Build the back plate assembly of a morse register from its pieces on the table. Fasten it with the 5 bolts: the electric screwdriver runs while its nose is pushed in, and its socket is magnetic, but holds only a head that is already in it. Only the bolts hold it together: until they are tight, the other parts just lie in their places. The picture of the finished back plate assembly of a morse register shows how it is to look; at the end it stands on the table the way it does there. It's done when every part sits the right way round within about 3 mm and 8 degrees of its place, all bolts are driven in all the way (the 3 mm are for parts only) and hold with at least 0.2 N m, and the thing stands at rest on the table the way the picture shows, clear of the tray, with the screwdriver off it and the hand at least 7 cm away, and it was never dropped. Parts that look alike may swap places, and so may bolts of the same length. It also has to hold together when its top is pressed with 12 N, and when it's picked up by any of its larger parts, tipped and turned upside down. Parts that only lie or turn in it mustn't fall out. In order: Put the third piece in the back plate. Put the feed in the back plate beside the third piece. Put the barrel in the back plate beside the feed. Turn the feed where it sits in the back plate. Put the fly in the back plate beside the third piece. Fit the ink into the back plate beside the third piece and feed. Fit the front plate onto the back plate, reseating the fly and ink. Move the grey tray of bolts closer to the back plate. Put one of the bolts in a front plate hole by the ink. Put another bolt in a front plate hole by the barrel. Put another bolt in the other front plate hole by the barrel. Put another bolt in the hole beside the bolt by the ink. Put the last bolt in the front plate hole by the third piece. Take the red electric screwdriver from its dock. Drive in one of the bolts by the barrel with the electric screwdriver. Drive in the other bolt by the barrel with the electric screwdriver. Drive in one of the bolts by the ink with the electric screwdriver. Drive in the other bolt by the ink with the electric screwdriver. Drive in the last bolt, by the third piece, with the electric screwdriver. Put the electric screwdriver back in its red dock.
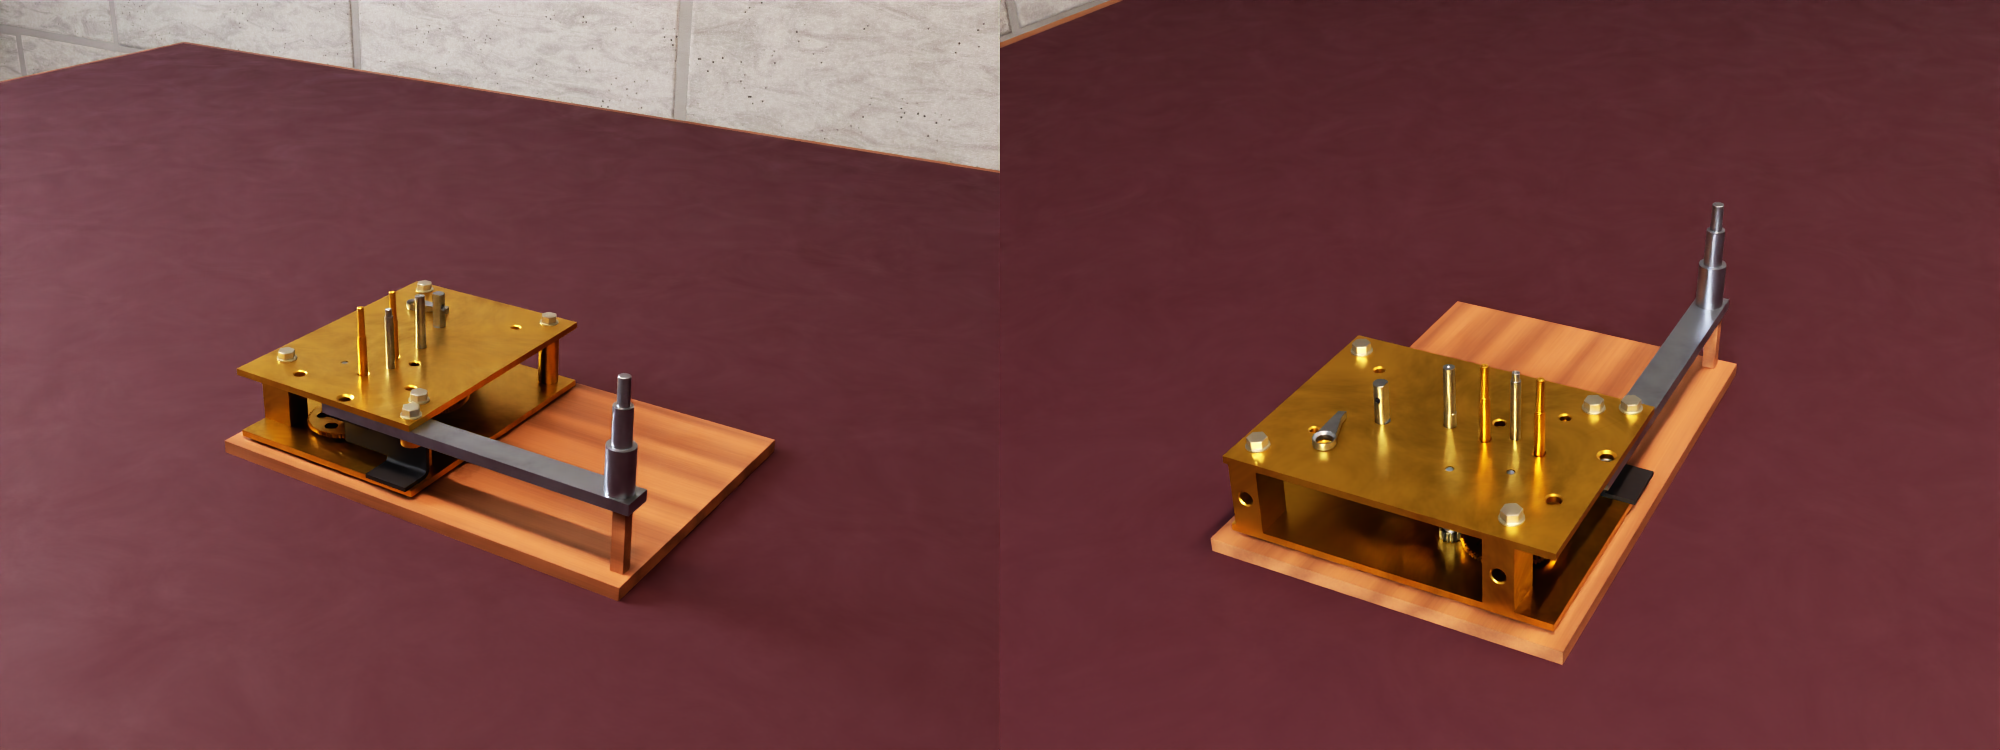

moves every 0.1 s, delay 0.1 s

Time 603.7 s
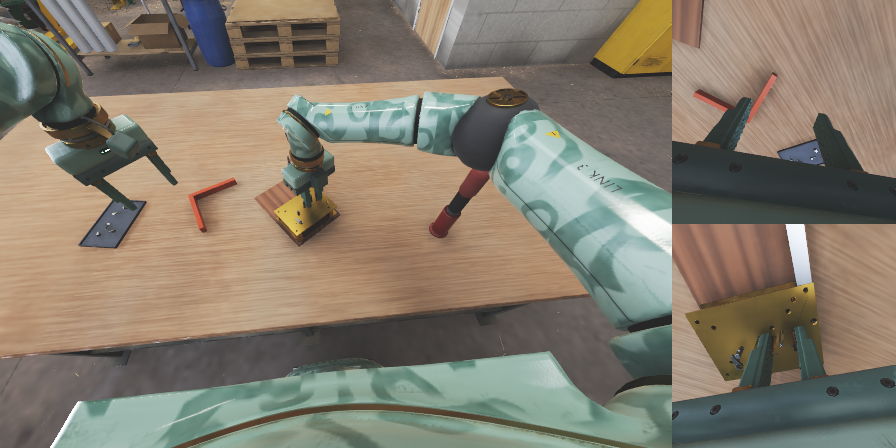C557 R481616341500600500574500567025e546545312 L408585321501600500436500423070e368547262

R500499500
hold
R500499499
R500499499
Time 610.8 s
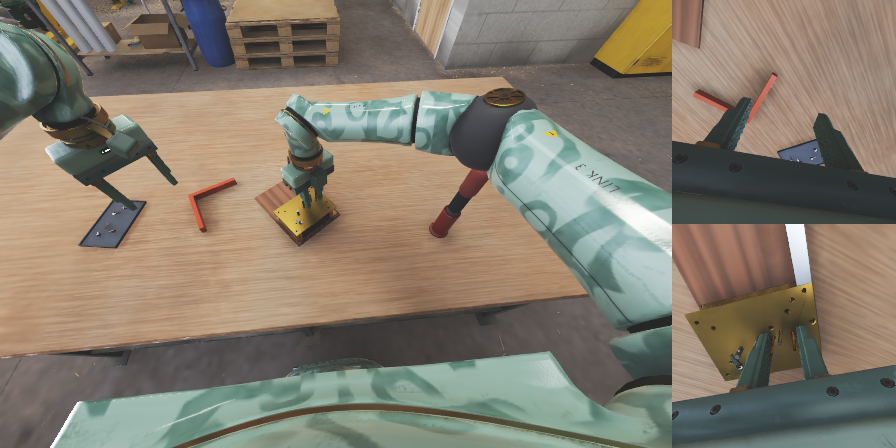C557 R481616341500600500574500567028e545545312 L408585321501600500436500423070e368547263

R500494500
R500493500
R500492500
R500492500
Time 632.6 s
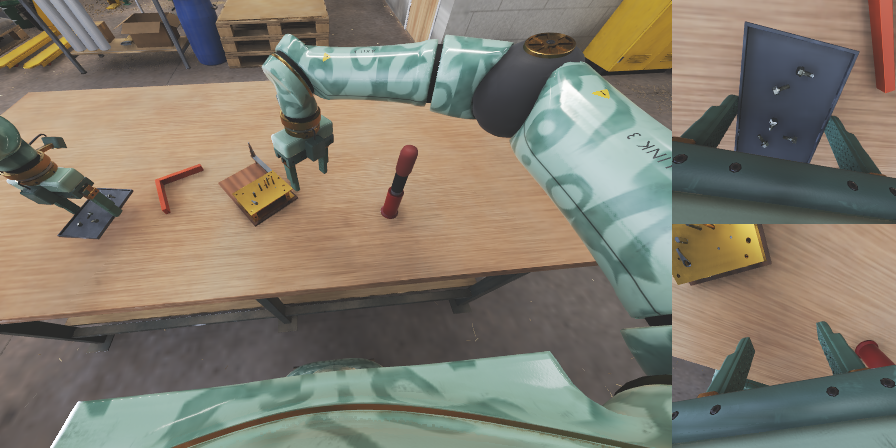C557 R481596341500600500574500567070e546533313 L348615332500600501600500493096e370553263

hold
hold
hold
hold
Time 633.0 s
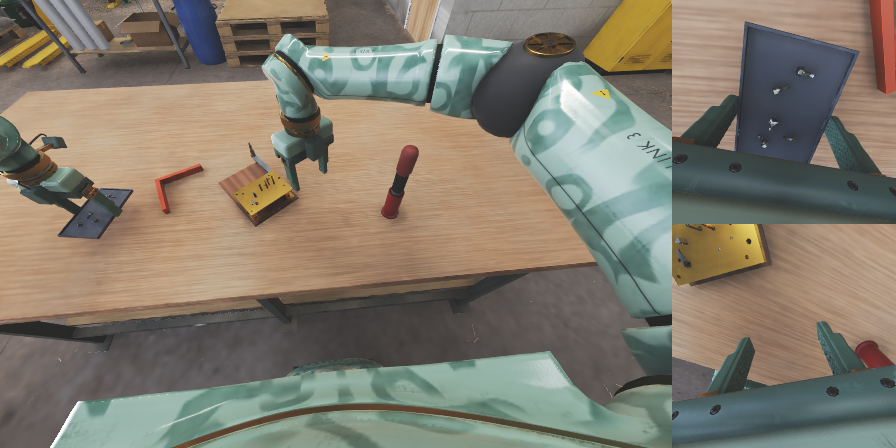C557 R481596341500600499574500567070e546532312 L348615332500600501600500493096e370553263

hold
hold
hold
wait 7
L502496498500503500500
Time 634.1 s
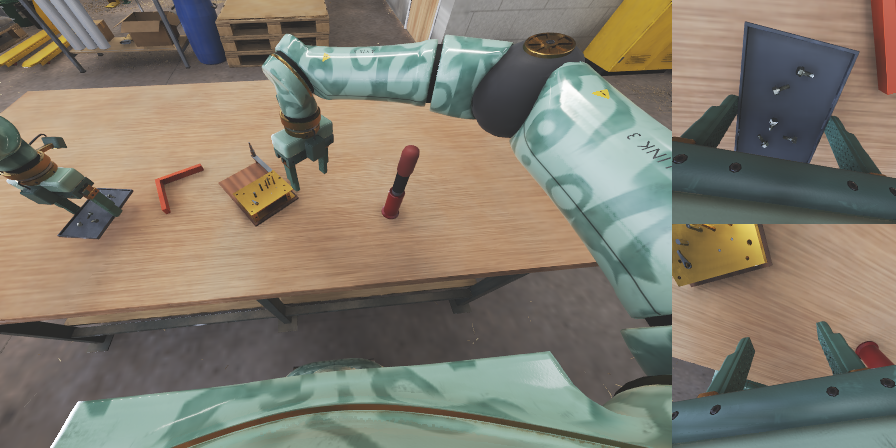C557 R481596341500600499574500567070e547532312 L348615332500600501600500493096e370553263

L505496497500506500500
L509496495500512500500
L513496494500519500500
L517497491500527500500
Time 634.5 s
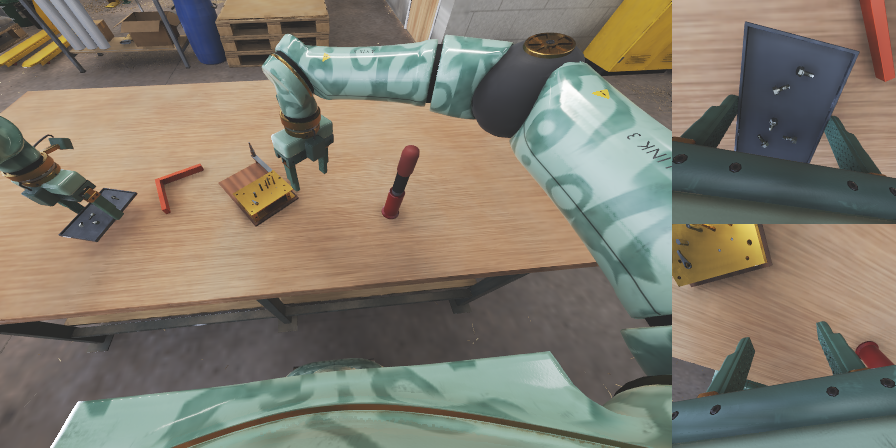C557 R481596341500600499574500567070e547532312 L350615331500600500598500479096e369553261

L522497489500534500500
L526497488500540500500
L529497487500544499500
L530497486500546499500
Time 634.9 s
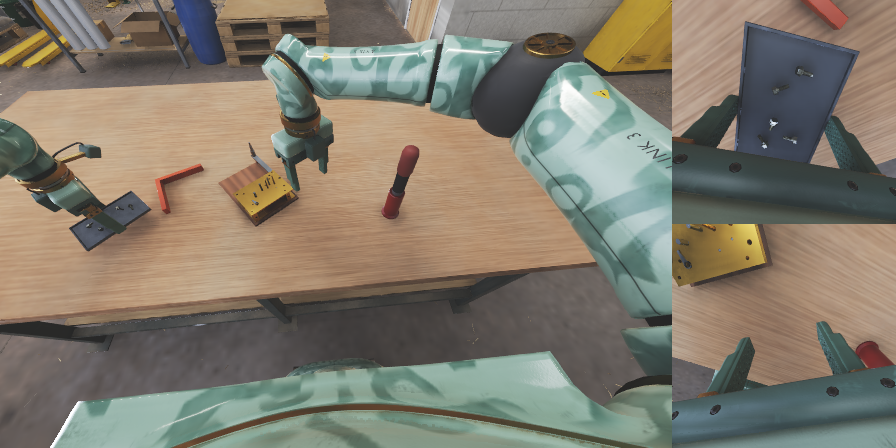C557 R481596341500600499574500567070e546532312 L360616326500600500573500432096e366554255

L529497486500546499500
L529497487500545500500
L529498487500546500500
L530498487500546499500
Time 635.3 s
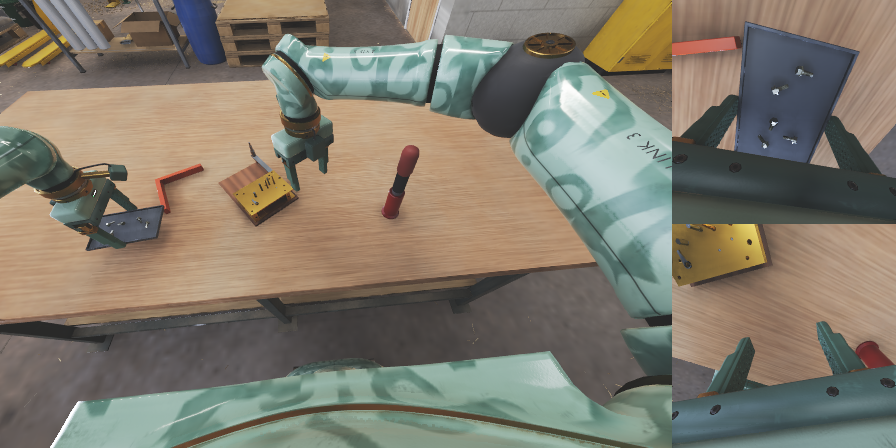C557 R481596341500600499574500567070e546532312 L372616321501600500513500401096e364554249

L530498486500546499500
L529498487500545500500
L528498487500544500500
L526500488500540500500
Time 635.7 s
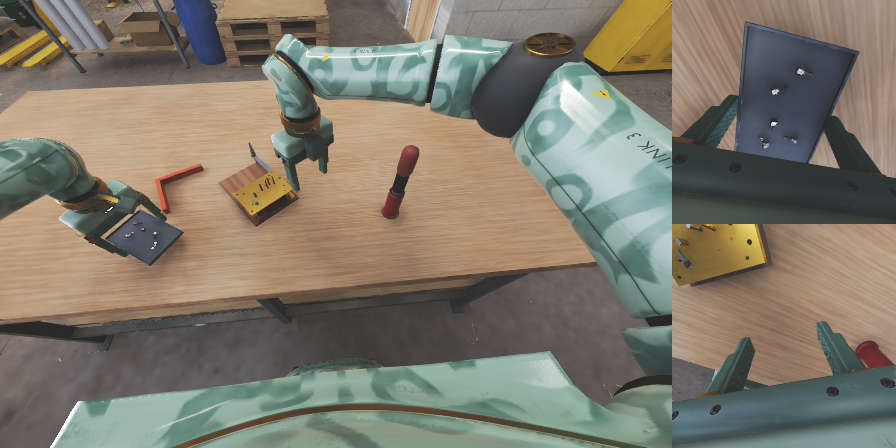C557 R481596341500600499574500567070e546532312 L385617315501600499447500415096e363555246

L522504489500534500500e500501499
L518508491500527499500
L514509494500520499500
L509510495500512500500
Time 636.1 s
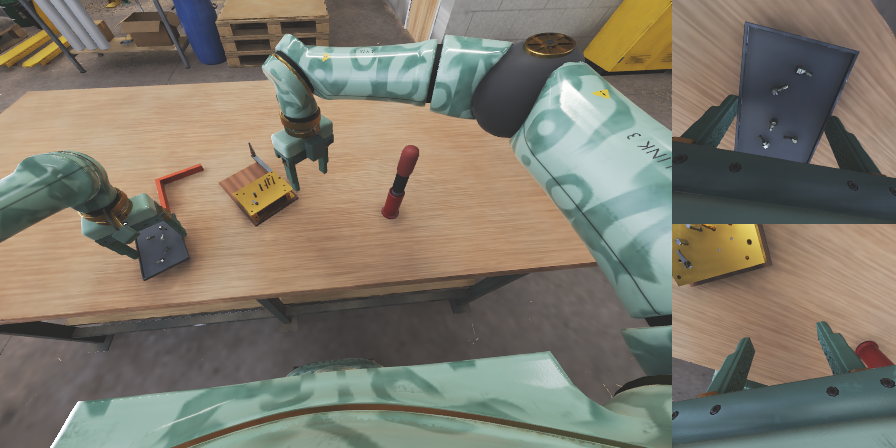C557 R481596341500600499574500567070e546532312 L393620311501600499414500449096e363556246

L504509497500506500500
L502507498
L501503499
hold
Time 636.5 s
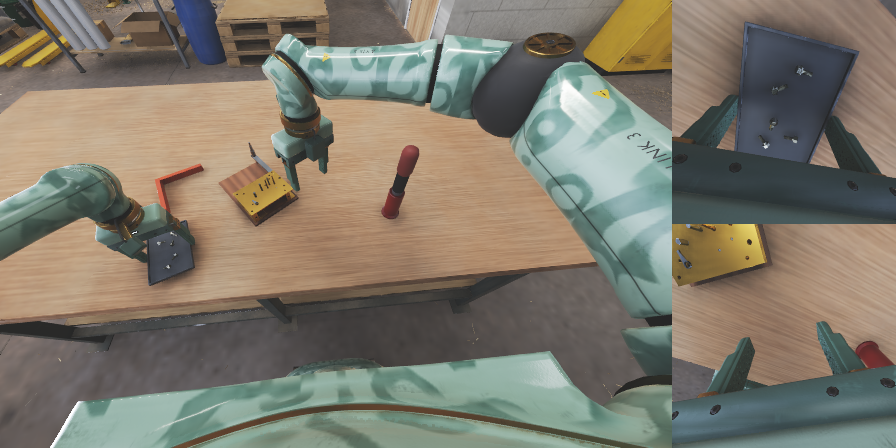C557 R481596341500600499574500567070e547532312 L395625311501600499410501456096e364559246

L500497499
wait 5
L500497500
L500498500
L501499500
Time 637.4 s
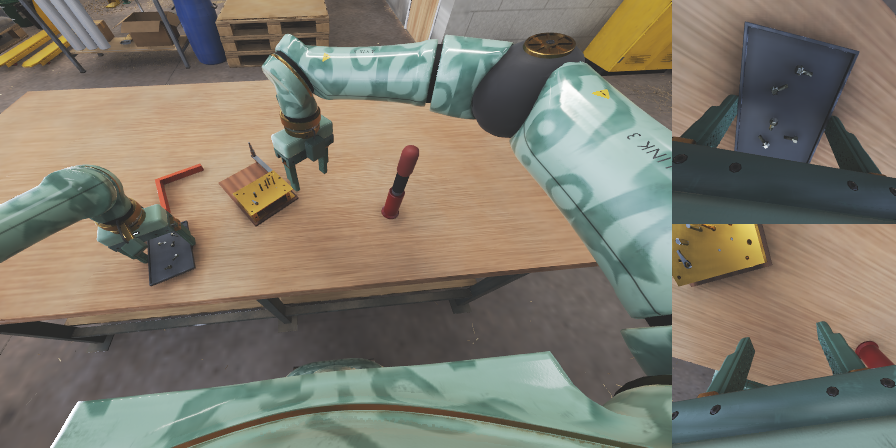C557 R481596341500600499574500567070e546532312 L395626311501600499410501456096e364559246

L501500499
L500500499
L500499499
L501499500
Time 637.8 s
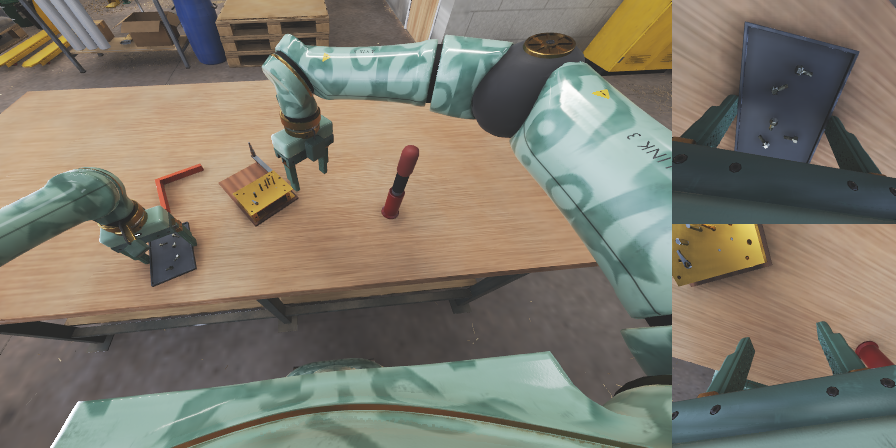C557 R481596341500600499574500567070e546532312 L395627311501600499410501456096e365560246

L501499499
L501500499500501500500
L501501500
L500497499500500500500
hold
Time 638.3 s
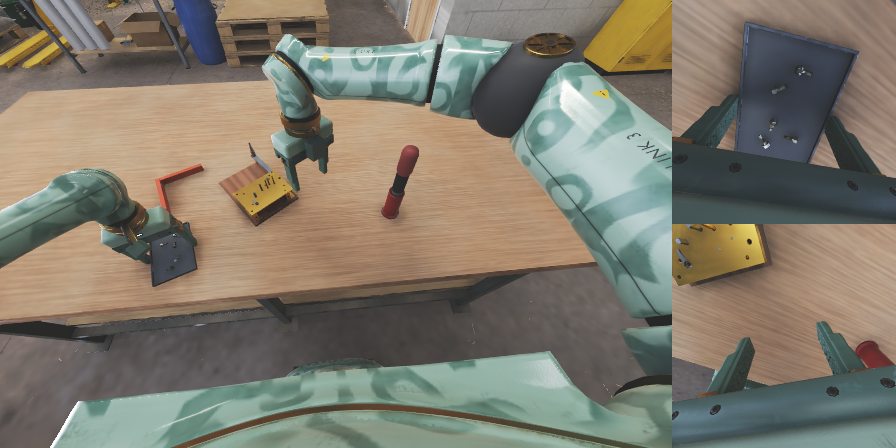C557 R481596341500600500574500567070e546533313 L395628311500600499410500456096e365560246

hold
hold
L501497500
hold
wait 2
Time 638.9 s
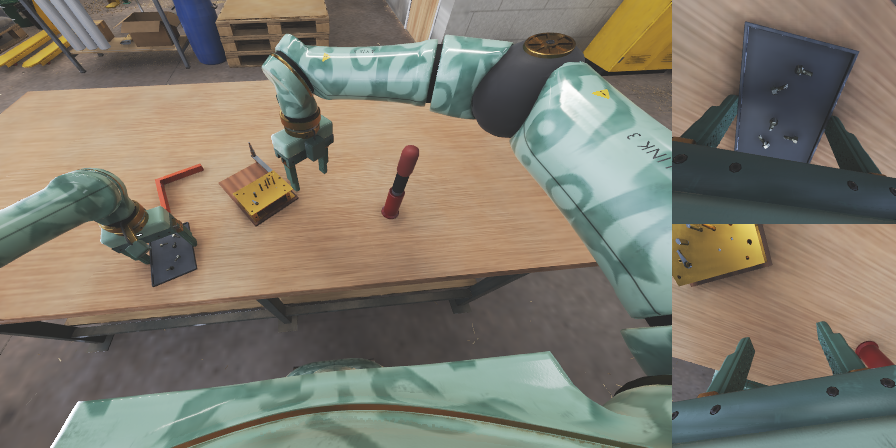C557 R481596341500600499574500567070e546532312 L395628311501600499410500456096e365560246

hold
hold
L500499499500501500514
hold
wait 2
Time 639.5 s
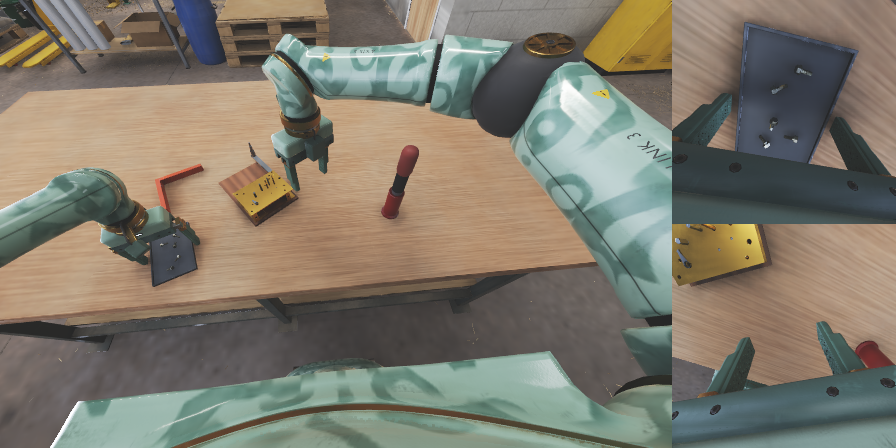C557 R481596341500600500574500567070e546533313 L395628311501600499410500456110e364560246

hold
L501497499
L501493500
L500487500
L500480499
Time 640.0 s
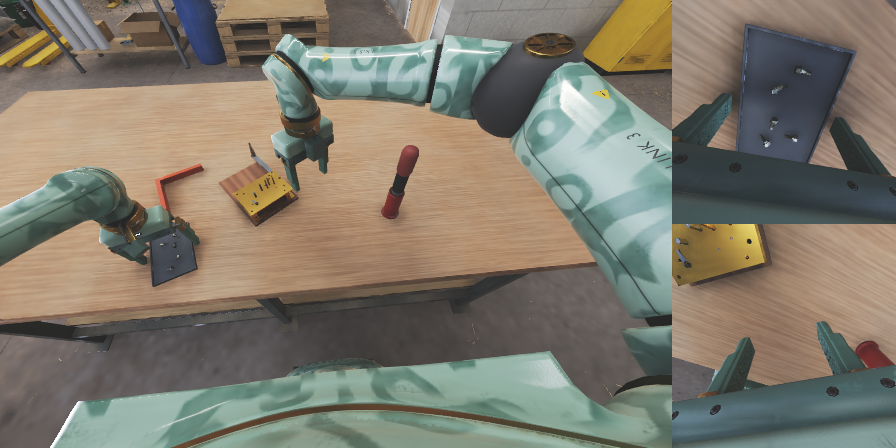C557 R481596341500600499574500567070e546533312 L395626311501600499410500457110e364560246

L500471499
L500464500
L500463500
L500467500
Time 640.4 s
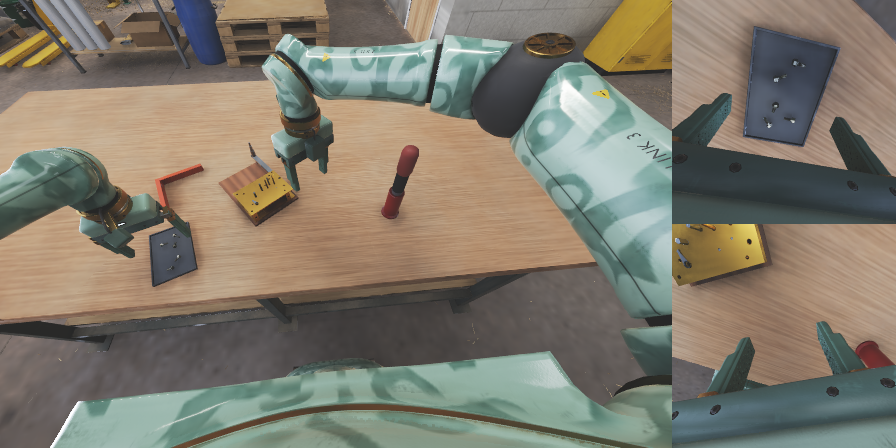C557 R481596341500600499574500567070e546533313 L395615311500600499410500457110e363555246

L500476500
L500485500
L500493500
hold
